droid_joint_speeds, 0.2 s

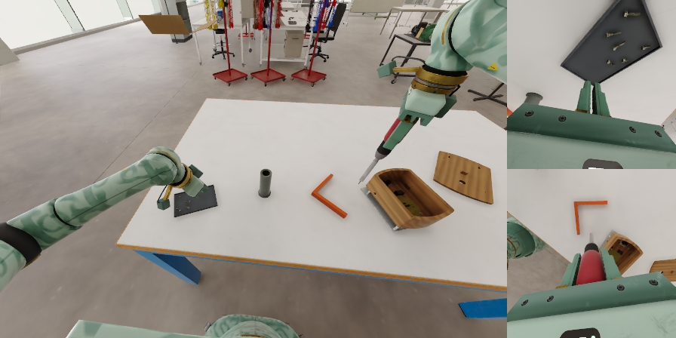R joints 104 49 -75 91 145 -138 35, 535 -293 1042, 0 0 -100, 87 -50 0, 35. L joints 47 49 -50 116 76 -93 44, 505 216 814, 37 -17 -91, 57 82 8, 5. Torso joints 263. Base. Head 6 48. Camera 177 7 1296, 67 6 -74, 10 -100 0

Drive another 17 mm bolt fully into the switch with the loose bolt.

[-0.08, 0.25, 0.10, -0.20, -0.06, -0.10, -0.41, 0.78, 0.21, -0.11, -0.03, -0.34, 0.53, -0.49, 1.26, 0.93, 0.001, 0.000, 0.000, 0.00, 0.00, 0.00]
